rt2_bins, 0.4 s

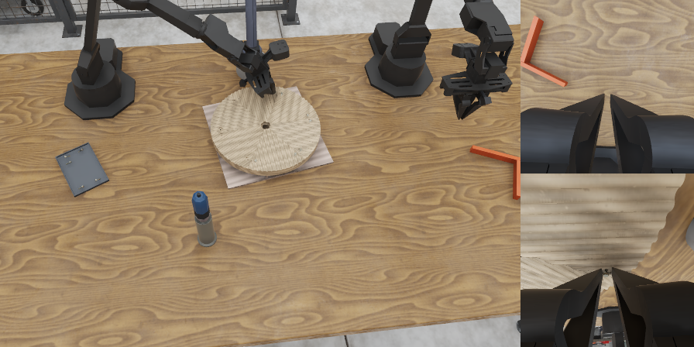R 144 47 816, -9 53 -84, -99 -15 2, 10. L 400 469 957, 10 0 -100, -1 -100 -1, 6. Camera 1031 -111 1744, -54 8 -84, 11 99 2

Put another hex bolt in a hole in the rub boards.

0 142 116 150 125 120 129 216 128 128 128 128 128 128 231
